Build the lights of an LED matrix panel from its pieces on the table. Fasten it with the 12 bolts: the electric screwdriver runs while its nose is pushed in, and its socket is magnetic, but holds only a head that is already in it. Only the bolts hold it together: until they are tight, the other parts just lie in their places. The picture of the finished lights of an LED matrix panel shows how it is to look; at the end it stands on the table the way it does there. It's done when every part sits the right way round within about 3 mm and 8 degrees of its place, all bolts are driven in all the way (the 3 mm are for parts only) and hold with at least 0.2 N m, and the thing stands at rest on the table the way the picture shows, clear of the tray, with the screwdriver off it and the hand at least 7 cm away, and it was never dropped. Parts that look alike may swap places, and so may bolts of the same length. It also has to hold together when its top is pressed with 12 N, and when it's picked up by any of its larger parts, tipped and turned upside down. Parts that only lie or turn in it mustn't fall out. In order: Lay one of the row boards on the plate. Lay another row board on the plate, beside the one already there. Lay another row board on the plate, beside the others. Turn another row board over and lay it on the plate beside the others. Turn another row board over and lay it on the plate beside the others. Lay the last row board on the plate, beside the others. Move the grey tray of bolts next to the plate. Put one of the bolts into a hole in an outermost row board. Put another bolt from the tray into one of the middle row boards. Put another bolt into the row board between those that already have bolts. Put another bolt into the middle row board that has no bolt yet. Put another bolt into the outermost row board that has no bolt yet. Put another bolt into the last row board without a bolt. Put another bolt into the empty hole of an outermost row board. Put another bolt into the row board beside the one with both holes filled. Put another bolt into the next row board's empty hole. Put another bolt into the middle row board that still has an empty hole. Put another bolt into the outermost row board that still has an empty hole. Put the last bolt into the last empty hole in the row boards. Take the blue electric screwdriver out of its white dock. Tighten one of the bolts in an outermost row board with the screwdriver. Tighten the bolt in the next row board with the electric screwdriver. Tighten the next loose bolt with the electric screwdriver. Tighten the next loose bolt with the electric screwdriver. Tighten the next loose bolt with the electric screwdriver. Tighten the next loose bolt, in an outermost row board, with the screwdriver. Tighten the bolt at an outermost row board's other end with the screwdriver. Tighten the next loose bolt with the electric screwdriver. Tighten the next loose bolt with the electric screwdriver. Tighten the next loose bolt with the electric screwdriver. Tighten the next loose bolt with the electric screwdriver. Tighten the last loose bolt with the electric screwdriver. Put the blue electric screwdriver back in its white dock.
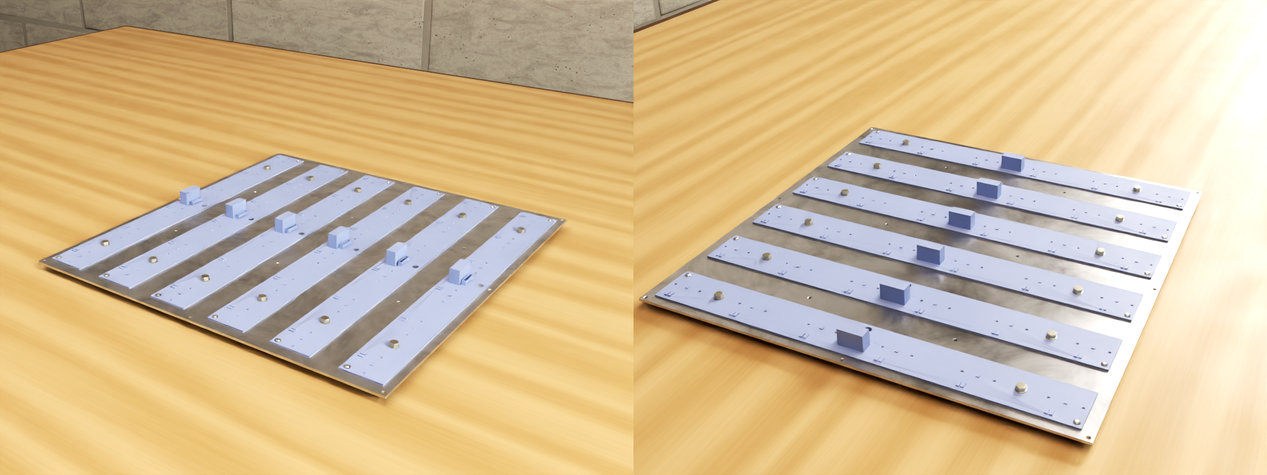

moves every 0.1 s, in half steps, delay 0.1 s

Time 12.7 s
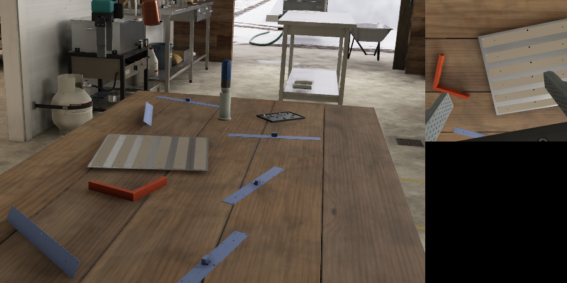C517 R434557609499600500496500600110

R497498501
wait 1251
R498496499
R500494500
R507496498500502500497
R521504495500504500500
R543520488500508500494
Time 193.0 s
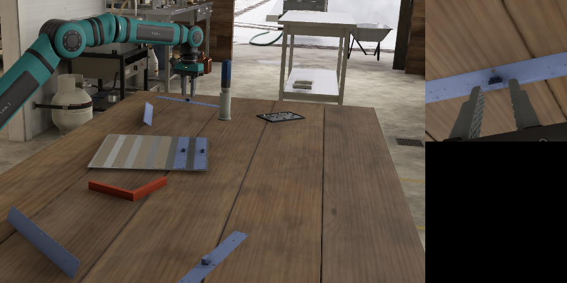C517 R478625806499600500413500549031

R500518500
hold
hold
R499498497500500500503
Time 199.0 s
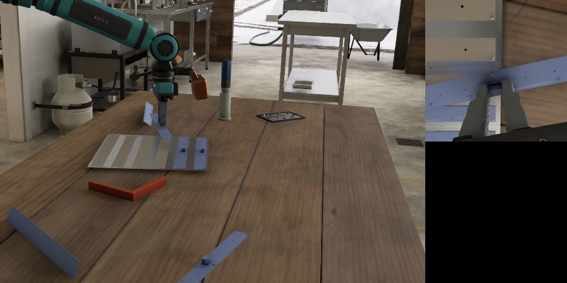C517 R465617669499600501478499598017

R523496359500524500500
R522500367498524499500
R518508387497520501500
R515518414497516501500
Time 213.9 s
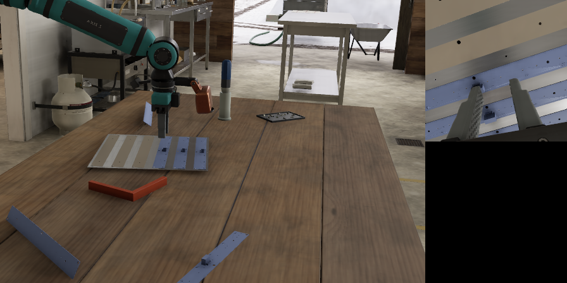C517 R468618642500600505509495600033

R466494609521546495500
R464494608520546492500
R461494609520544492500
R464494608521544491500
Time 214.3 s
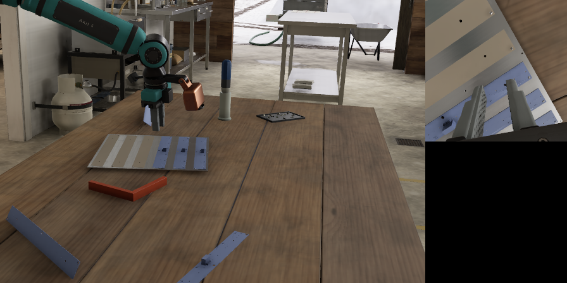C517 R463618659504599515532484593026

R466494609519544490500
R467492605519546488497
R469492606518546485500
R470492604518544485496
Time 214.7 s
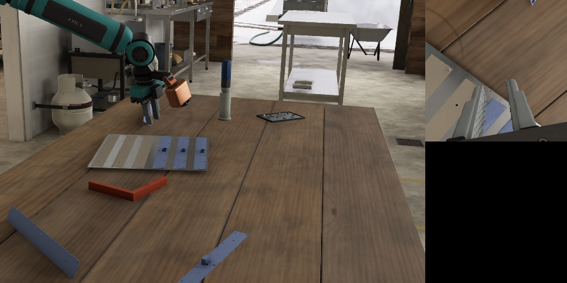C517 R457617679516596523556472578026

R472494605516544485500
R469494606516544485500
R467494605515544482500
R466496603513544481497
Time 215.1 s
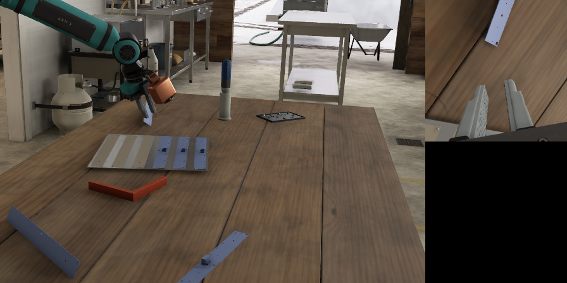C517 R452616696530592525571461559022

R468496603511544481507
R468494603511544481500
R469494606510544480500
R470494604510544480500
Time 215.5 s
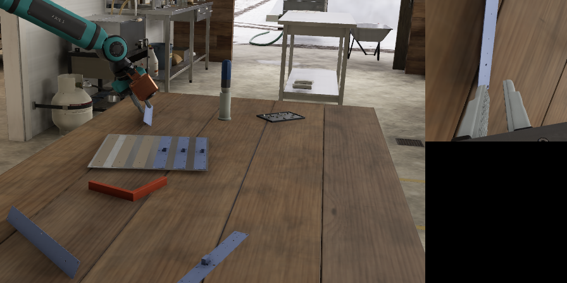C517 R447616713545587521578450538019

R469494601508542479500
R470500591507540481503
R475516574506534483500
R482528553505526487494
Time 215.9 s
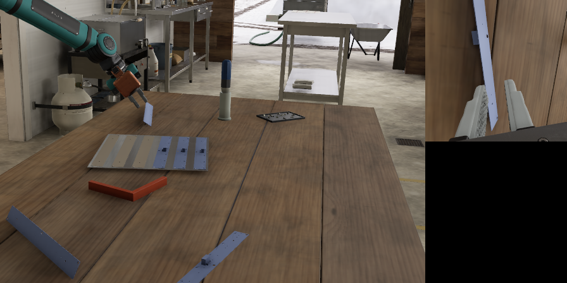C517 R442616729558580511579440517022

R489530530
R493524514
hold
hold
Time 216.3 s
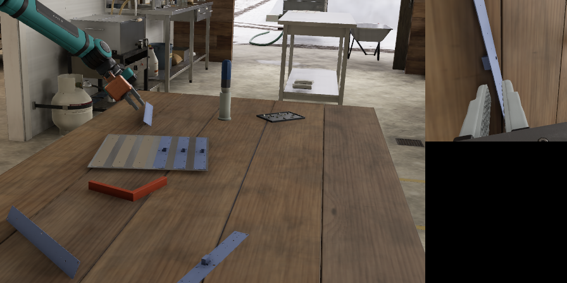C517 R440621736564577506576436507016

R498500499500500500500
hold
hold
hold
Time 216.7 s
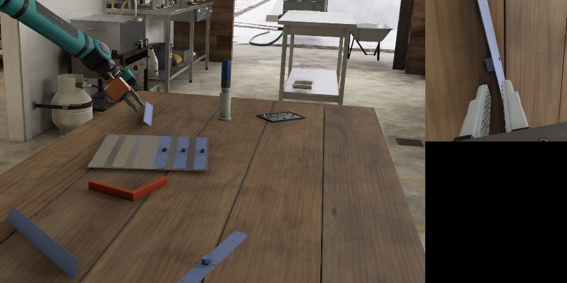C517 R440622737564577506576436507016

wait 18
R501498496
R506500496
R514504497
R520508497
R524512498
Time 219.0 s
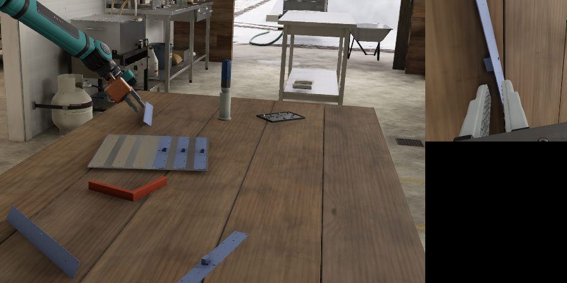C517 R440622736564577506576436507016

R522516498
R518516498
R512514496
hold
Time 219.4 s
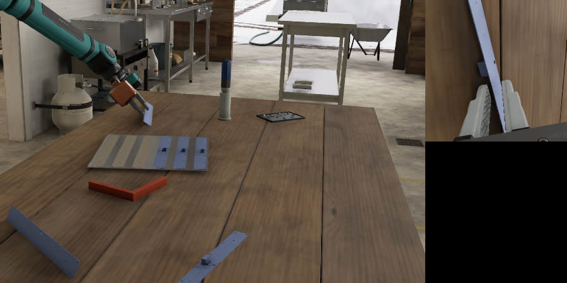C517 R445625736564577506576436507016

hold
hold
R498498499500500500497
hold
